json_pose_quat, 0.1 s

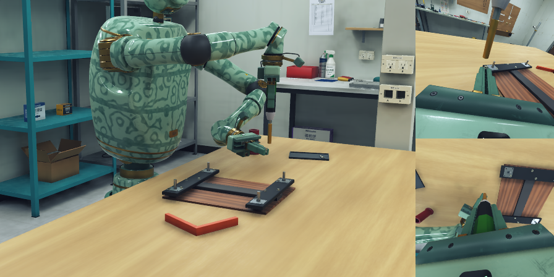R 530 -39 247, 0 0 -100, 34 -94 0, 30. L 511 -36 89, 90 -42 -13, -42 -91 0, 3. Base. Camera 1163 -1779 502, -43 88 -20, 90 44 2
{"right": {"position": [0.530, -0.039, 0.247], "rotation": [0.001, -0.985, -0.174, 0.000], "gripper": 0.030}, "left": {"position": [0.511, -0.036, 0.089], "rotation": [0.143, 0.733, -0.163, 0.645], "gripper": 0.003}, "base": [0.000, 0.000, 0.000]}

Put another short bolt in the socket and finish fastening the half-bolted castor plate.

{"right": {"position": [0.528, -0.039, 0.246], "gripper": 0.000}}
